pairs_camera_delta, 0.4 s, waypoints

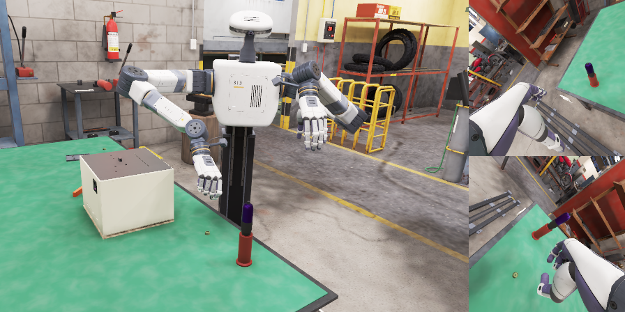R -86 136 1202, -18 97 18, 58 25 -77, 13, tips 17 27 106, 17 66 108, 7 43 74, -10 40 66, -21 39 60. L 219 -48 1172, -5 94 33, -10 -33 94, 96, tips 15 12 123, 21 -106 124, 4 -106 125, -13 -107 122, -28 -104 102. Base. Camera 655, 5 -94 -32

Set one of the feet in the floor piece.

R: position x=-6 y=+108 z=+36 rotation rx=-1.8 ry=+12.3 rz=+6.1 grip=-1 thumb thumb_x=+0 thumb_y=+1 thumb_z=+0 middle middle_x=+0 middle_y=+0 middle_z=-1 ring ring_x=+0 ring_y=+0 ring_z=+0 little little_x=+0 little_y=+0 little_z=+0 | L: position x=+0 y=+1 z=+1 | base forward=+0 left=+0 turn_left=+0.0
